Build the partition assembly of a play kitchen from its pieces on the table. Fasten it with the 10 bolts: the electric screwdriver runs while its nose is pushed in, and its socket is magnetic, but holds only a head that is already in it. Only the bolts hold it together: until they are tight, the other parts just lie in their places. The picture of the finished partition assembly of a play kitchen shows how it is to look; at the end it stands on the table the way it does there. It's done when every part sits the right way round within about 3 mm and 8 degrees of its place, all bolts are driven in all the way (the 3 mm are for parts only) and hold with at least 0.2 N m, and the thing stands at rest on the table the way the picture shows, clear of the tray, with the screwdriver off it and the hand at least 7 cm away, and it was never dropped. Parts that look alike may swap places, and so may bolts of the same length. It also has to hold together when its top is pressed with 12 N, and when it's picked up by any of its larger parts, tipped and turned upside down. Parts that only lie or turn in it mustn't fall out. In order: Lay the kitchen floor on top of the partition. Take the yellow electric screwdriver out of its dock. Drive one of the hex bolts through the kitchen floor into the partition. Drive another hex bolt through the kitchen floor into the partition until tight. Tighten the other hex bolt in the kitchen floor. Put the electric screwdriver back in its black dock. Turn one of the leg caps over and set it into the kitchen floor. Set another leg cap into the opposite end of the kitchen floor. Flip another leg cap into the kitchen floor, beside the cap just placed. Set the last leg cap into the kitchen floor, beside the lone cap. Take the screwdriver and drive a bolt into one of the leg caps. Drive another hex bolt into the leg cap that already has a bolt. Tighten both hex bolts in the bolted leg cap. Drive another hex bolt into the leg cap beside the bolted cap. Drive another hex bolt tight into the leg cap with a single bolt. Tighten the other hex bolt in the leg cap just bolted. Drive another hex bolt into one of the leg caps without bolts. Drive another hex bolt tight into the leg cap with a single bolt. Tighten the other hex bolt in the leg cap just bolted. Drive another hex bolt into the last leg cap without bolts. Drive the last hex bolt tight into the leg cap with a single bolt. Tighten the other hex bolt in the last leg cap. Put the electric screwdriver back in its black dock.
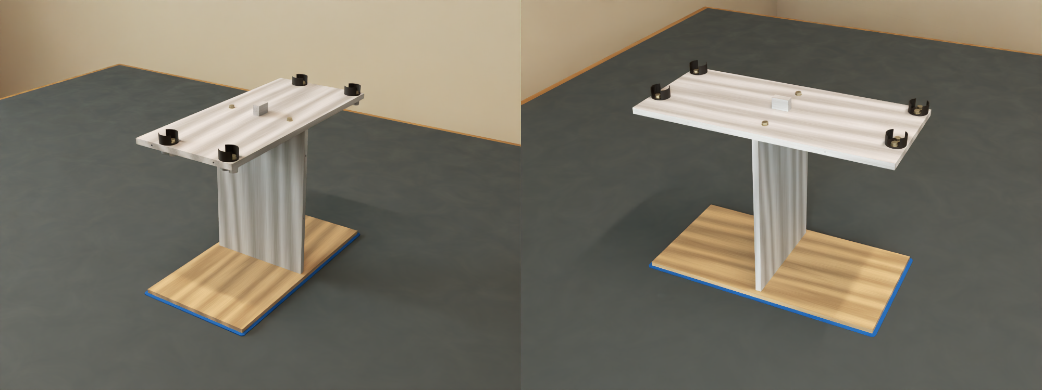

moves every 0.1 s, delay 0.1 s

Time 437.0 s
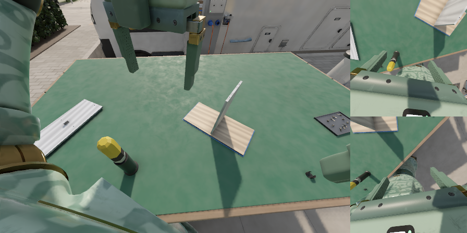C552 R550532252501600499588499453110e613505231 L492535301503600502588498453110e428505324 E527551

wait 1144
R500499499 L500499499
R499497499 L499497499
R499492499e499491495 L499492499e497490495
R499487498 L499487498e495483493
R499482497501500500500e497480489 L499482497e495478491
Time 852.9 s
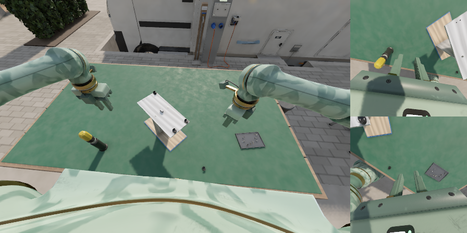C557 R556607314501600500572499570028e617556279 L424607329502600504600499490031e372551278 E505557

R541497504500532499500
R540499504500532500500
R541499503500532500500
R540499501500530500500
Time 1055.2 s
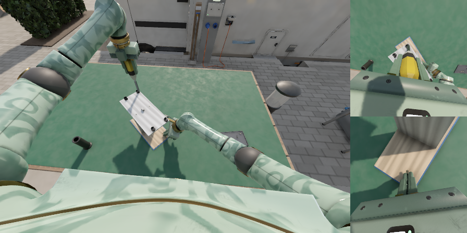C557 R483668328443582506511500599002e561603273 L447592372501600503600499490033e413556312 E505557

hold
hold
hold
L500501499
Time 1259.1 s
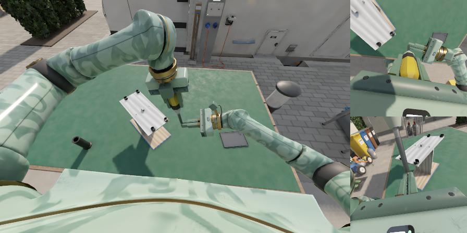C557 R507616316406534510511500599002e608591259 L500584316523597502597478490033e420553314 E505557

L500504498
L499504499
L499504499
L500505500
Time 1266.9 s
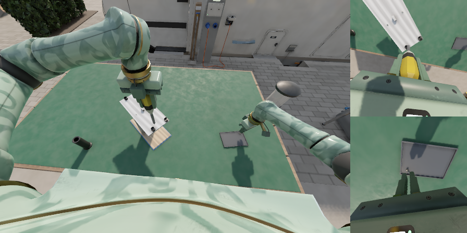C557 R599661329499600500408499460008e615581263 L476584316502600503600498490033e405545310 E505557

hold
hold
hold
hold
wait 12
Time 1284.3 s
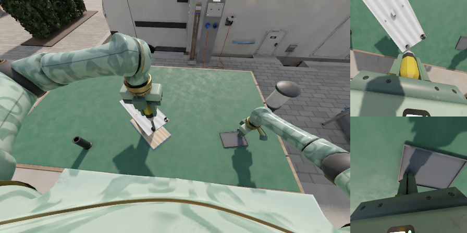C557 R600670327499600500413499451002e612585263 L475593313502600503600498491033e404550309 E505557

hold
hold
hold
hold
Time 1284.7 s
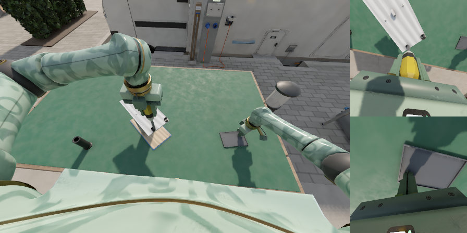C557 R600670327499600500413499451002e612585263 L475593313502600503600498491033e404550309 E505557

hold
hold
L501500499
L501499499
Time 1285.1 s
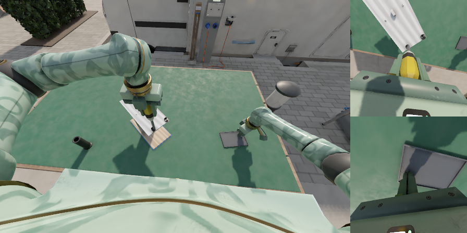C557 R600670327499600500413499451002e612585263 L475593313502600503600498491033e404550309 E505557

hold
hold
hold
hold
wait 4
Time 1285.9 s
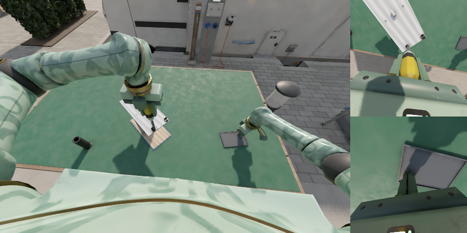C557 R600670327499600500413499451002e612585263 L475592313502600504600498490033e404550309 E505557

R500499499
R499496499
R496492499500502500500
R491488500500504501500
R481488501500510503500
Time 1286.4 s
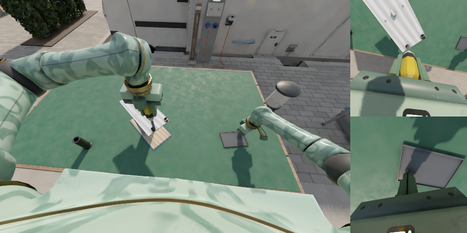C557 R598667326499600500412499453002e614584262 L475592313502600504600498490033e404550309 E505557

R470490502500516505500
R458494501499522506500e495503506
R449497500498526508500
R445497500498528509500
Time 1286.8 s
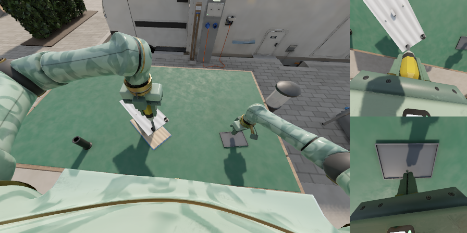C557 R582664327490600501402491481002e612585264 L475592313502600504600498490033e404549309 E505557

R444497499497529509500
R445498499496529508500
R446499499495529509500
R448498499495529509500
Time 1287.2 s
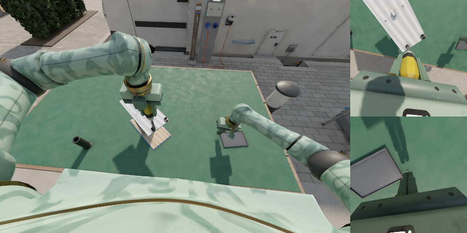C557 R561663327480598502404480518002e607588266 L475592313502600504600498490033e404550309 E505557

R448497499494529509500
R447497499493528509500
R445497500492528509500
R444498500491528509500
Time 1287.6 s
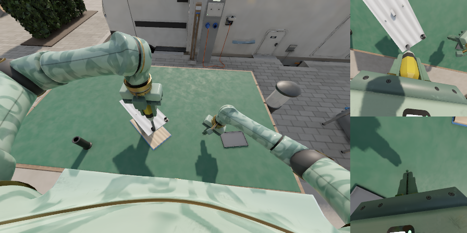C557 R539662327468595504423472557002e599593268 L475592313502600504600498490033e404549309 E505557

R445500500490527509500
R445499499489527509500
R445497499489527509500
R446497500489526509500
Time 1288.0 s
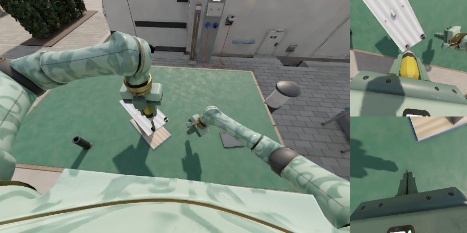C557 R516662327458591504455476586002e587598271 L475592313502600504600498490033e404549309 E505557

R447499501488526509500
R449500501487525509500
R452500500487523509500
R459502500490519507500
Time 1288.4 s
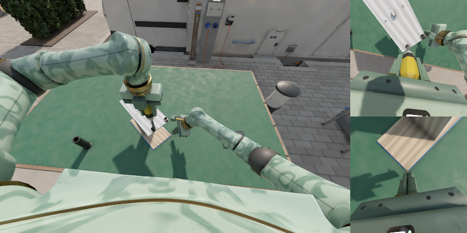C557 R492662328447585505496492600002e569603272 L475592313502600504600498490033e404550309 E505557

R469505500493514505500
R481506500496508503500
R493505500
R499505499
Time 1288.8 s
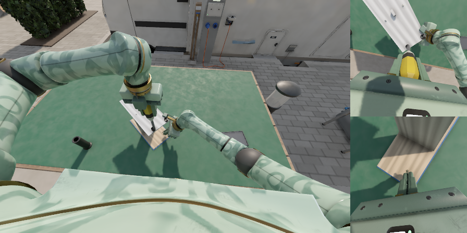C557 R483664328444583506510499599002e562603272 L475592313502600504600498490033e404550309 E505557

R500506499500500500500
R499507499
R499506500
R500504500
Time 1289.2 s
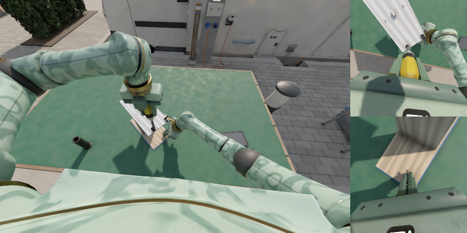C557 R482667328444583506510499599002e560604272 L475592313502600504600498490033e404550309 E505557

R500502500
R501502500
hold
R501501499
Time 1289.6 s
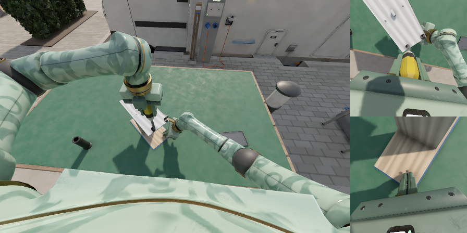C557 R482668328444582506510499599002e559604272 L475592313502600504600498490033e404550309 E505557

hold
hold
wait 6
L500499500
L500498499
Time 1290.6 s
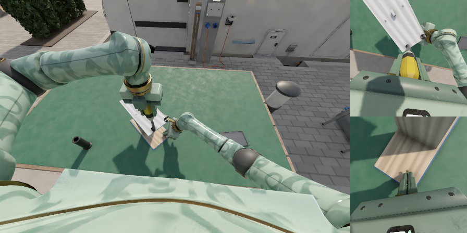C557 R482668328444582506510499599002e560604272 L475592313502600504600498490033e404550309 E505557

L500495499
L499490499e500496501
L501484499
L506482500499500498500
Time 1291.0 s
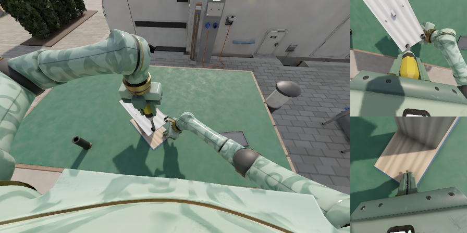C557 R482667328444582506510499599002e560604272 L475590312503600504600498490033e404549309 E505557

L514481503499500496500
R503498499 L523483505500500494500
R506493498500500501500 L529484506500500493500
R510484498500500502500 L533486506500500492500e522504508
